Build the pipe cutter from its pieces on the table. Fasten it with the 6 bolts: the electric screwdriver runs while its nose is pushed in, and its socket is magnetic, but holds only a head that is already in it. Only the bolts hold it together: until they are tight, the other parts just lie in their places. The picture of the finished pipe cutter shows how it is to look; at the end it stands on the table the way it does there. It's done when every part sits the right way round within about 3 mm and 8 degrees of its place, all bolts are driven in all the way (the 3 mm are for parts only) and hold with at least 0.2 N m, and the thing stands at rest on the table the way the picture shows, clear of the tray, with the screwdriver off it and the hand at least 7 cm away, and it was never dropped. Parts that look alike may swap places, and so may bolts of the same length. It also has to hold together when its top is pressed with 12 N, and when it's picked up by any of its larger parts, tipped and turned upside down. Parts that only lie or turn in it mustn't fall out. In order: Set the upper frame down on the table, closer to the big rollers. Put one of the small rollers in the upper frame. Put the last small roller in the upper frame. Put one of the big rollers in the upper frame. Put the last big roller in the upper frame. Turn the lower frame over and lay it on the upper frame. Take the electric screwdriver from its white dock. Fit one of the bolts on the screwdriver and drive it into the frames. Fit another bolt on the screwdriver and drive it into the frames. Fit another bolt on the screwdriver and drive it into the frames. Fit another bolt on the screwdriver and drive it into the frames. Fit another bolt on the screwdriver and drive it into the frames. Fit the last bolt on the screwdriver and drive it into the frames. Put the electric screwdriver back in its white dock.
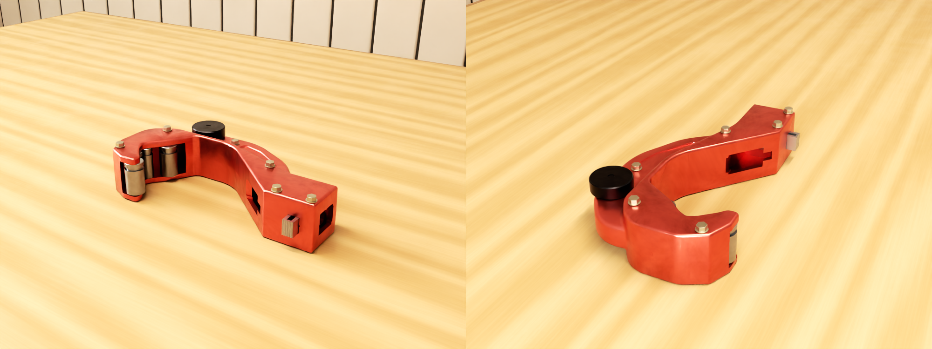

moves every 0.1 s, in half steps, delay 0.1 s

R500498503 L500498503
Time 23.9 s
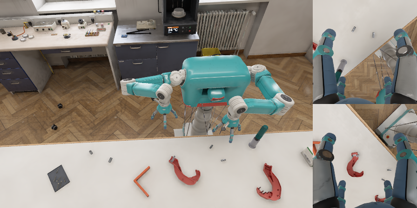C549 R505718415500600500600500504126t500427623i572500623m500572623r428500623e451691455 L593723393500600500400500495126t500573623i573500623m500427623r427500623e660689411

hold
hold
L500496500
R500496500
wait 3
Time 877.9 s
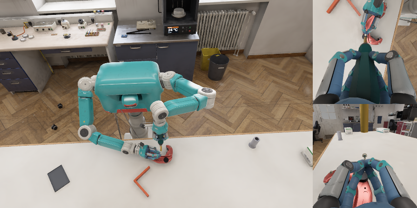C549 R496768379597499476483571431000t500495623i506500623m500506623r494500623e377753415 L499713379500600498424501565023t500519622i518500623m500482622r481500622e560677414

Li473503483m498526484r527503483
L499502501i473503483m498526484r527503483
L497512503i473503483m498526484r527503483
L497518503i473503483m498526484r527503483
L497520503i473503483m498526484r527503483
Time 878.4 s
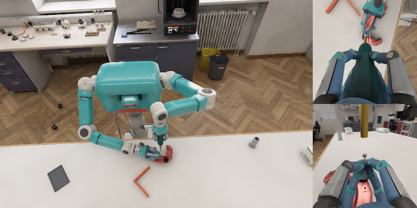C549 R496768379597499476483571431000t500495623i506500623m500506623r494500623e377753415 L499716379500600498424501566023t500519622i518500623m500482622r481500622e560678414

L499518504i473503483m498526484r527503483
L499516504i473503483m498526484r527503483
L499510504i473503483m498526484r527503483
R500494503 L499506501i473503483m498526484r527503483
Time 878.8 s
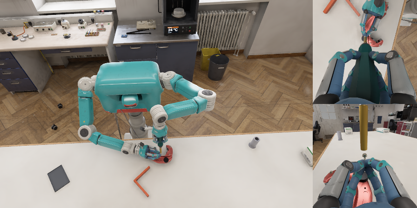C549 R496768379597500476483571431000t500495623i506500623m500506623r494500623e377753415 L498721379500600498424501566023t500519622i518500623m500482622r481500622e560680414

Li473503483m498526484r527503483
Li473503483m498526484r527503483
Li473503483m498526484r527503483
Li473503483m498526484r527503483
Li473503483m498526484r527503483
Li473503483m498526484r527503483
L500494503i473503483m498526484r527503483
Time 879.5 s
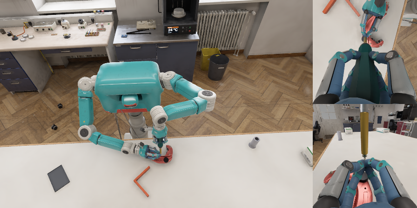C549 R496768380597499476483571431000t500495623i506500623m500506623r494500623e377753415 L498722379500600498424501566023t500519622i518500623m500482622r481500622e560681414

Li473503483m498526484r527503483
Li473503483m498526484r527503483
Li473503483m498526484r527503483
Li473503483m498526484r527503483
Li473503483m498526484r527503483
Li473503483m498526484r527503483
Li473503483m498526484r527503483
Li473503483m498526484r527503483
Li473503483m498526484r527503483
Li473503483m498526484r527503483
Li473503483m498526484r527503483
Li473503483m498526484r527503483
L499498504i473503483m498526484r527503483
L499498504500480500500i473503483m498526484r527503483
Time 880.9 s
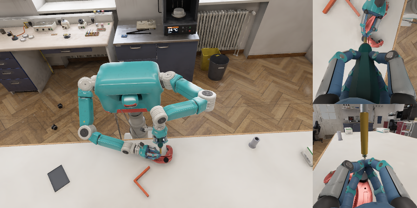C549 R496768380597499476483571431000t500495623i506500623m500506623r494500623e377753415 L498722379500600498424501565023t500519622i518500623m500482622r481500622e561681414

L500496503500450500500i473503483m498526484r527503483
L499494501500432500500t500482490i473503483m498526484r527503483
L499494501499426499500i473503483m498526484r527503483
L499494501497426500500i473503483m498526484r527503483
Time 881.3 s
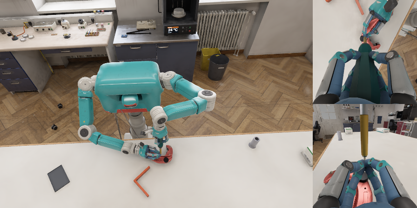C549 R496768380597499476483571431000t500495623i506500623m500506623r494500623e377753415 L498723379501600498408501539023t500519622i518500623m500482622r481500622e560681414

L500494503499426501500i473503483m498526484r527503483
L500494503500426500500i473503483m498526484r527503483
L500494503499426499500i473503483m498526484r527503483e497484503
L499494504499426499500i473503483m498526484r527503483
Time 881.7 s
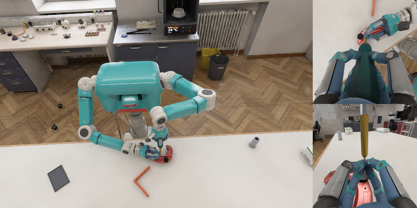C549 R496768380597500476483571431000t500495623i506500623m500506623r494500623e377753415 L498723379502600498401501485023t500519622i518500623m500482622r481500622e560679414

L499494504499426501500i473503483m498526484r527503483
L499496501499426501500i473503483m498526484r527503483
L499496501500426500500i473503483m498526484r527503483
L499496501500444500500i473503483m498526484r527503483
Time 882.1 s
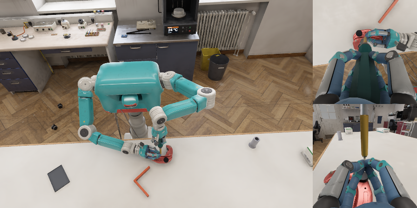C549 R496768380597500476483571431000t500495623i506500623m500506623r494500623e377753415 L498723379502600499424501435023t500519622i518500623m500482622r481500622e560677414

L500498503i473503483m498526484r527503483
L500498503500494500500i473503483m498526484r527503483
Li473503483m498526484r527503483
L499494501i473503483m498526484r527503483
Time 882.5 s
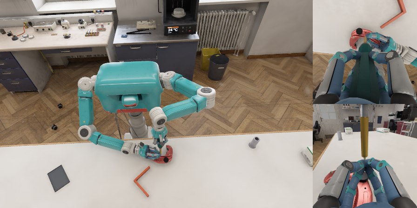C549 R496768380597500476483571431000t500495623i506500622m500506623r494500623e377753415 L498724379502600499443501418023t500519622i518500623m500482622r481500622e560677414

Li473503483m498526484r527503483
Li473503483m498526484r527503483
L500494503i473503483m498526484r527503483
Li473503483m498526484r527503483
Li473503483m498526484r527503483
Li473503483m498526484r527503483
Li473503483m498526484r527503483
Li473503483m498526484r527503483
Li473503483m498526484r527503483
Li473503483m498526484r527503483
Li473503483m498526484r527503483
Li473503483m498526484r527503483
Li473503483m498526484r527503483
Li473503483m498526484r527503483
Li473503483m498526484r527503483
Li473503483m498525484r527503483
Li473503483m498525484r527503483
Li473503483m498525484r527503483
Li473503483m498526484r527503483
Li473503483m498525484r527503483
Li473503483m498525484r527503483
Li473503483m498525484r527503483
Li473503483m498525484r527503483
Li473503483m498525484r527503483
Li473503483m498525484r527503483
Li473503483m498525484r527503483
Li473503483m498525484r527503483
Li473503483m498525484r527503483
Li473503483m498525484r527503483
Li473503483m498525485r527503483
Li473503483m498525485r527503483
Li473503483m498525484r527503483
Li473503483m498525484r527503483
Li473503483m498525485r527503483
Li473503483m498525485r527503483
Li473503483m498525485r527503483
Li473503483m498525485r527503483
Li473503483m498525485r527503483
Li473503483m498525485r527503483
Li473503483m498525485r527503483
Li473503483m498525485r527503483
Li473503483m498525485r527503483
Li473503483m498525485r527503483
Li473503483m498525485r527503483
R500498503t500509494i487500490m500486490r514500490 Li473503483m498525485r527503483
Rt500498498i499500497m500499497r502500497 Li473503483m498525485r527503483
Rt500490500i509500500m500509500r491500500 Li473503483m498525485r527503483
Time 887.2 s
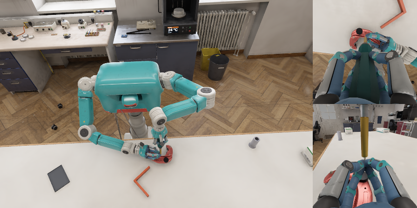C549 R496768380597499476483571431000t500495623i506500622m500506623r494500623e377753415 L498724379502600500443501418023t500519622i518500623m500482622r481500622e560677414

Rt500489501i510500501m500510501r490500501 Li473503483m498525485r527503483
Li473503483m498525485r527503483
Li473503483m498525485r527503483
Li473503483m498525485r527503483
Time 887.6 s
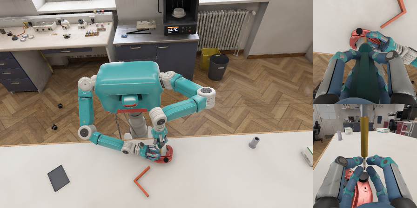C549 R496768380597499476483571431016t500485623i515500623m500514623r485500623e377754415 L498724379502600500443501418023t500519622i518500623m500482622r481500622e560677414

R499496501 Li473503483m498525485r527503483
R487496505m500501500 Li473503483m498525485r527503483
R472496510 Li473503483m498525485r527503483
R458500519502500510500 Li473503483m498525485r527503483
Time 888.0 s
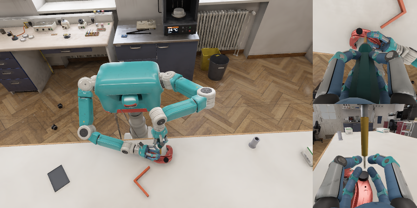C549 R494768380597500476483571431020t500484623i517500623m500516623r483500623e376754416 L498724379502600500443501418023t500519622i518500623m500482622r481500622e560677414

R453504528505498521500m500499500r501500500 Li473503483m498525485r527503483
R455508540509498538500t500501500i499500500e451510518 Li473503483m498525485r527503483
R463512550512498552500t500502500i498500500m500498500r502500500 Li473503483m498525485r527503483
R466512550513500557500t500504499i495500498m500495498r506500498 L500502503i473503483m498525485r527503483
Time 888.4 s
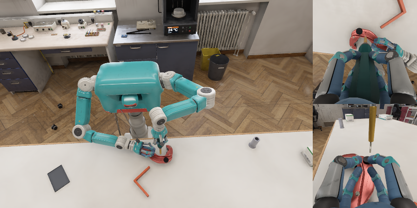C549 R484770387595521477469569435019t500484623i516500623m500516623r484500623e365756419 L498724379502600500443501418023t500519622i518500623m500482622r481500622e560677414

R468516547513500557500t500509496i488500494m500488494r513500494 L500512503i473503483m498525485r527503483
R476518535509500543500t500499500i500500501m500500501r499500500 L500522503i473503483m498525485r527503483
R487520523507498525500t500497501i503500502m500503502r496500501e503484484 L500526503i473503483m498525485r527503483
R495522512503498511500 L499526504i473503483m498525485r527503483
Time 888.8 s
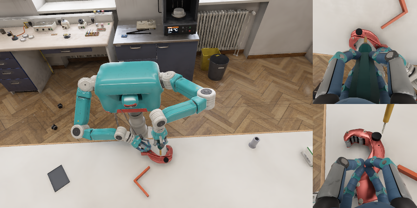C549 R478775396582554480446559440009t500488622i510500621m500510621r490500621e364755418 L498728379502600500443501418023t500519622i518500623m500482622r481500622e560678414

R497520503 L499524501i473503483m498525485r527503483
R500516503r499500501 L499522501i473503483m498525485r527503483
R501514501 L499518501i473503483m498525485r527503483
L499508501i473503483m498525485r527503483
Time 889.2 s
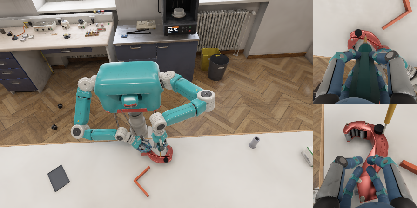C549 R478779396580557481445558440014t500485623i514500623m500513623r485500623e364754418 L497735379502600500443501418023t500519622i518500623m500482622r481500622e560682413

Rm500504501 Li473503483m498525485r527503483
R499508501 Li473503483m498525485r527503483
Rm500506502r498500501 Li473503483m498525485r527503483
Li473503483m498525485r527503483
Rm500507502 Li473503483m498525485r527503483
Rm500508503r497500501 Li473503483m498525485r527503483
Rm500509503 Li473503483m498525485r527503483
Li473503483m498525485r527503483
Rm500510503 Li473503483m498525485r527503483
Rr496500501 Li473503483m498525485r527503483
Rm500511504r496500502 Li473503483m498525485r527503483
Rm500512504 Li473503483m498525485r527503483
Rr496500502 Li473503483m498525485r527503483
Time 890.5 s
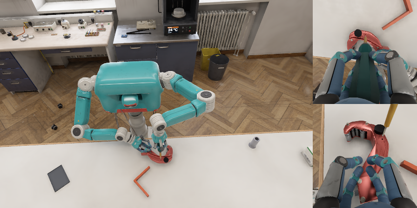C549 R478779396580557481445558440014t500485623i515500623m500512622r486500623e364755418 L497736379502600499443501418023t500519622i518500623m500482622r481500622e560682413

Rm500512504 Li473503483m498525485r527503483
Rm500513504 Li473503483m498525485r527503483
Li473503483m498525485r527503483
Rm500513504 Li473503483m498525485r527503483
Rm500514504 Li473503483m498525485r527503483
Li473503483m498525485r527503483
Rm500514504r497500500 Li473503483m498525485r527503483
Rm500515504 Li473503483m498525485r527503483
Li473503483m498525485r527503483
L501496501i473503483m498525485r527503483
Rm500515504 L503500500i473503483m498525485r527503483
Rr499500500 L501504499i473503483m498525485r527503483
Rm500516504 L501506499i473503483m498525485r527503483
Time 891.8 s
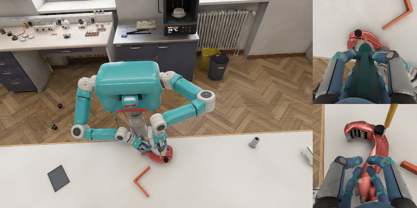C549 R478779397580556481445558440015t500485623i515500623m500513623r483500623e364755418 L498736379502600499443501418023t500519622i518500623m500482622r481500622e561683413

Rr500500501 L501504499i473503483m498525485r527503483
L501502499i473503483m498525485r527503483
Rm500516504r501500500 L500500500i473503483m498525485r527503483
Li473503483m498525485r527503483
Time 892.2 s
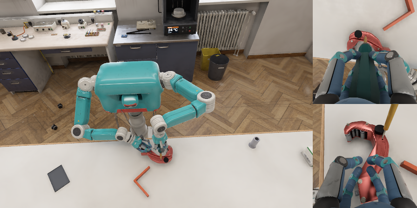C549 R478779397580557481445558440016t500485623i515500623m500514623r483500624e364755418 L498738379502600500443501418023t500519622i518500623m500482622r481500622e561684413

Rr502500499 Li473503483m498525485r527503483
Rm500517504 Li473503483m498525485r527503483
Li473503483m498525485r527503483
Li473503483m498525485r527503483
Li473503483m498525485r527503483
Li473503483m498525485r527503483
Rm500517504 Li473503483m498525485r527503483
Li473503483m498525485r527503483
Li473503483m498525485r527503483
Li473503483m498525485r527503483
Rm500518504 Li473503483m498525485r527503483
Li473503483m498525485r527503483
Li473503483m498525485r527503483
Li473503483m498525485r527503483
L499496499i473503483m498525485r527503483
L497496497i473503483m498525485r527503483
Li473503483m498525485r527503483
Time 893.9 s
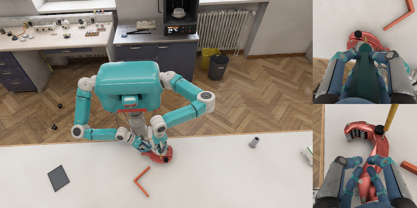C549 R478779397580556481445558440016t500485623i515500623m500514623r485500623e364755418 L498739379502600499443501418023t500519622i518500623m500482622r481500622e561684413

Li473503483m498525485r527503483
Li473503483m498525485r527503483
Li473503483m498525485r527503483
Rm500518504 Li473503483m498525485r527503483
Li473503483m498525485r527503483
Li473503483m498525485r527503483
Li473503483m498525485r527503483
Li473503483m498525485r527503483
Li473503483m498525485r527503483
Li473503483m498525485r527503483
Li473503483m498525485r527503483
Li473503483m498525485r527503483
L499496501i473503483m498525485r527503483
Li473503483m498525485r527503483
L499500501i473503483m498525485r527503483
L499502501i473503483m498525485r527503483
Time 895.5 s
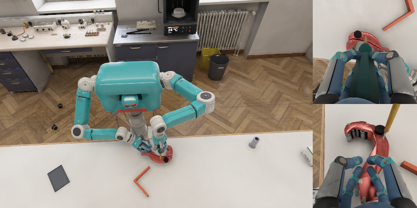C549 R478779397580556481445558440016t500485623i515500623m500515623r485500623e364755418 L497739379502600499443501418023t500519622i518500623m500482622r481500622e560684413

L499504501i473503483m498525485r527503483
L500504500i473503483m498525485r527503483
L500504500i473503483m498525485r527503483
L499504501i473503483m498525485r527503483
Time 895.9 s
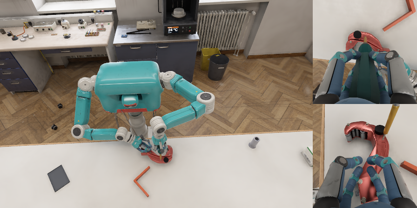C549 R478779397580556481445558440016t500485623i515500623m500515623r485500623e364755418 L497741379502600499443501418023t500519622i518500623m500482622r481500622e560685412

L499504501i473503483m498525485r527503483
L500504500i473503483m498525485r527503483
L501504499i473503483m498525485r527503483
L501504501i473503483m498525485r527503483
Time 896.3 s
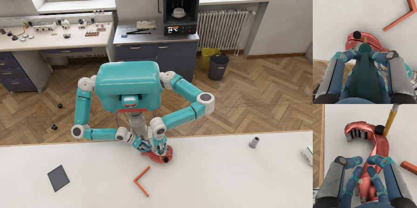C549 R478779397580556481445558440016t500485623i515500623m500515623r485500623e364755418 L497743379502600499443501418023t500519622i518500623m500482622r481500622e560686412

L500504503i473503483m498525485r527503483e500496500
L500504500i473503483m498525485r527503483
L500504500i473503483m498525485r527503483
L500506500i473503483m498525485r527503483
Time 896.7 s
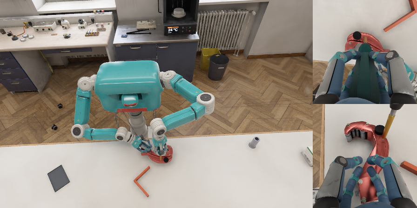C549 R478779397580556481445558440017t500485623i515500623m500515623r485500623e364754418 L497745379502600499443501418023t500519622i518500623m500482622r481500622e560686412

R500498500500500500500 L500496500i473503483m498525485r527503483
Li473503483m498525485r527503483
Li473503483m498525485r527503483
Rm500512503 Li473503483m498525485r527503483
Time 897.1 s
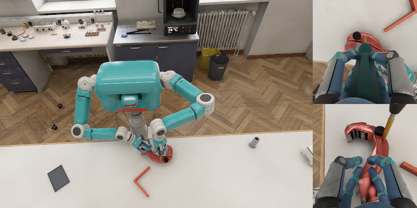C549 R479778397580556481445558439021t500485623i515500623m500519624r485500623e365754418 L497746379502600499443501418023t500519622i518500623m500482622r481500622e560687412

Rm500511503 Li473503483m498525485r527503483
Rm500510503 Li473503483m498525485r527503483
Rm500509503 Li473503483m497525485r527503483
Rm500508503 Li473503483m497525485r527503483
Rm500507503 Li473503483m497525485r527503483
Rm500507502 L500500500i473503483m497525485r527503483
R500508500m500506502 L500504500i473503483m497525485r527503483
R500510500m500506502 L500506503i473503483m497525485r527503483
Rm500506502 L500508503i473503483m497525485r527503483
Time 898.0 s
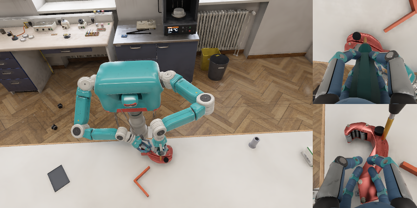C549 R478779397581556481445558439020t500485623i515500623m500518624r485500623e364754418 L497746379502600499443501418023t500519622i518500623m500482622r481500622e560687412

R500510503m500506502 Li473503483m497525485r527503483
Rm500506502 Li473503483m497525485r527503483
R500510503m500506502 L501504501i473503483m497525485r527503483
Rm500506502 Li473503483m497525485r527503483
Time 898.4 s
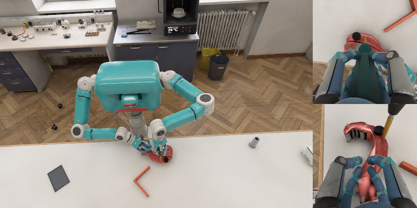C549 R478779396581556480445557439018t500485623i515500623m500516624r485500623e364754419 L497747379502600499443501418023t500519622i518500623m500482622r481500622e560687412

R502512504m500506502 Li473503483m497525485r527503483
L501504501i473503483m497525485r527503483
Rm500506502 Li473503483m497525485r527503483
L501506501500500500500i473503483m497525485r527503483
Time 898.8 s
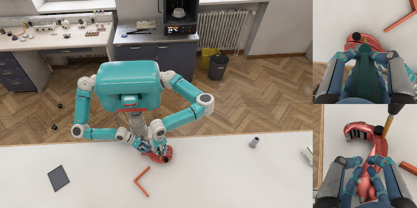C549 R478779396581556480445557439017t500485623i515500623m500515624r485500623e364754419 L497747379502600499443501418023t500519622i518500623m500482622r481500622e560687412

Li473503483m497525485r527503483
Li473503483m497525485r527503483
Li473503483m497525485r527503483
Li473503483m497525485r527503483
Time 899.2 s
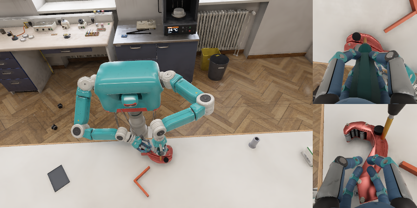C549 R478779396580556480445557439017t500485623i515500623m500515623r485500623e364754419 L497747379502600499443500418023t500519622i518500623m500482622r481500622e560687412

Li473503483m497525485r527503483
Li473503483m497525485r527503483
L501506501i473503483m497525485r527503483
Li473503483m497525485r527503483
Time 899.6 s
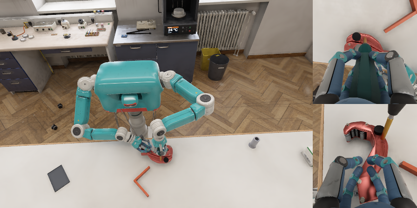C549 R478779396580556480445557439017t500485623i515500623m500515623r485500623e364754418 L497747379502600499443500418023t500519622i518500623m500482622r481500622e560687412

L501504501i473503483m497525485r527503484
R502512504 Li473503483m497525485r527503484
L501504501i473503483m497525485r527503484
Rm500507501 Li473503483m497525485r527503483
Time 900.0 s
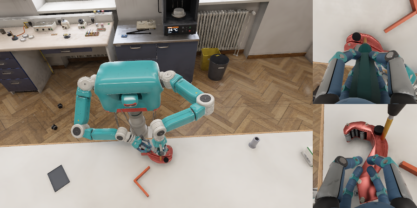C549 R478779396580556480445557439016t500485623i515500623m500515623r485500623e364754419 L497747379502600499443500418023t500519622i518500623m500482622r481500622e560687412

Li473503483m497525485r527503483
L501506501i473503483m497525485r527503484
Rr499500501 Li473503483m497525485r527503484
Rm500508503 Li473503483m497525485r527503484
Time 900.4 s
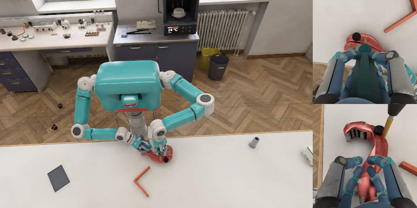C549 R478779396580556480445557439016t500485623i515500623m500514622r486500623e364754419 L497747379502600499443500418023t500519622i518500623m500482622r481500622e560688412

Li473503483m497525485r527503484
Li473503483m497525485r527503484
Rm500508503 Li473503483m497525485r527503484
Rr499500500 L501506501i473503483m497525485r527503484
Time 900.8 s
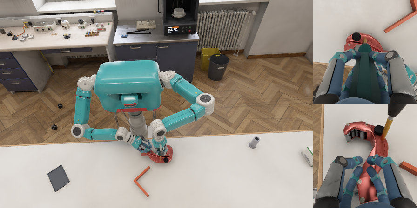C549 R478779396580556480445557439016t500485623i515500623m500514622r485500624e364754419 L497747379502600499443500418023t500519622i518500623m500482622r481500622e560688412

Rm500508503 Li473503483m497525485r527503484
Li473503483m497525485r527503484
Rm500508503 Li473503483m497525485r527503484
Li473503483m497525485r527503484
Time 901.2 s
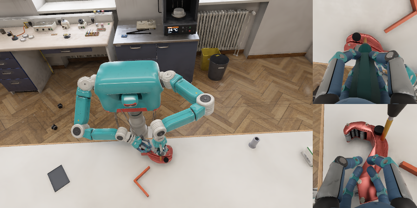C549 R478779396580556480445557439016t500485623i515500623m500514623r485500623e364754419 L497748379502600499443500418023t500519622i518500623m500482622r481500622e560688412

Rm500508503 Li473503483m497525485r527503484
Rr499500500 L500506503i473503483m497525485r527503484
Rm500508503 Li473503483m497525485r527503484
Li473503483m497525485r527503484
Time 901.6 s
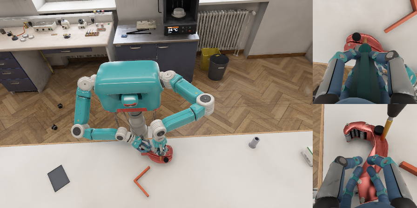C549 R478779396580556480445557439016t500485623i515500623m500515623r485500623e364754419 L497748379502600499443500418023t500519622i518500623m500482622r481500622e560688412

Rm500508503 Li473503483m497525485r527503484
Li473503483m497525485r527503484
L501506501i473503483m497525485r527503484
Li473503483m497525485r527503483
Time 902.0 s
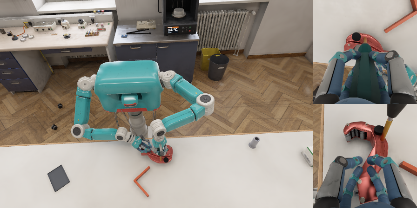C549 R478779396580556480445557439016t500485623i515500623m500515623r485500623e364754419 L497748379502600499443500418023t500519622i518500623m500482622r481500622e560688412

Li473503483m497525485r527503484
Li473503483m497525485r527503484
Li473503483m497525485r527503484
Li473503483m497525485r527503484
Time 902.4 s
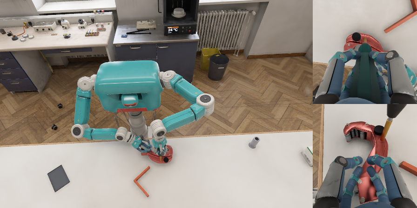C549 R478779396580556480445557439016t500485623i515500623m500515623r485500623e364754419 L497748379502600499443500418024t500519622i518500623m500482622r481500622e560688412

Li473503483m497525485r527503484
Re514546547 Li473503483m497525485r527503484e503586497
Li473503483m497525485r527503484
L504508501i473503483m497525485r527503484
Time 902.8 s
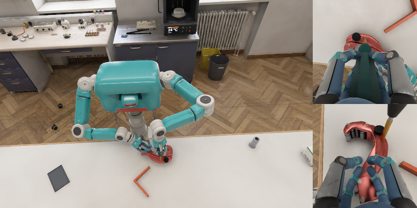C549 R478779396580556480445557439016t500485623i515500623m500515624r485500623e365757422 L497748379503600498442500418024t500519622i518500623m500482622r481500622e561694412

R500510503 L501504499i473503483m497525485r527503484
Li473503483m497525485r527503484
R500512503m500509502 Li473503483m497525485r527503484
L500506503i473503483m497525485r527503484
